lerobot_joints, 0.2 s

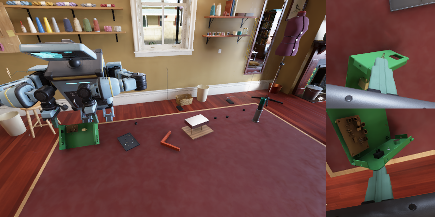R joints 122 30 -86 114 -86 98 -5, 432 -105 158, -1 -7 -100, 100 -2 -1, 0. L joints 127 32 -92 115 -84 93 -7, 434 117 156, -1 7 -100, 100 1 -1, 0. Torso joints 360. Base. Camera 1254 349 688, -84 20 -51, 23 97 0
{"right_j1.pos": 122.2, "right_j2.pos": 29.8, "right_j3.pos": -86.1, "right_j4.pos": 114.1, "right_j5.pos": -86.4, "right_j6.pos": 98.2, "right_j7.pos": -4.6, "right_grip.pos": 0, "left_j1.pos": 126.8, "left_j2.pos": 32.1, "left_j3.pos": -91.6, "left_j4.pos": 114.9, "left_j5.pos": -84.5, "left_j6.pos": 93.4, "left_j7.pos": -7.1, "left_grip.pos": 0, "t1.pos": 360.5, "forward.pos": 0.0, "left.pos": 0.0, "turn_left.pos": 0.0}

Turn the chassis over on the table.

{"right_j1.pos": 121.9, "right_j2.pos": 27.8, "right_j3.pos": -85.9, "right_j4.pos": 106.2, "right_j5.pos": -87.9, "right_j6.pos": 97.4, "right_j7.pos": -10.6, "right_grip.pos": 0, "left_j1.pos": 126.3, "left_j2.pos": 29.7, "left_j3.pos": -91.1, "left_j4.pos": 106.8, "left_j5.pos": -85.2, "left_j6.pos": 93.1, "left_j7.pos": -13.0, "left_grip.pos": 0, "t1.pos": 360.1, "forward.pos": 0.1, "left.pos": -0.1, "turn_left.pos": 0.0}
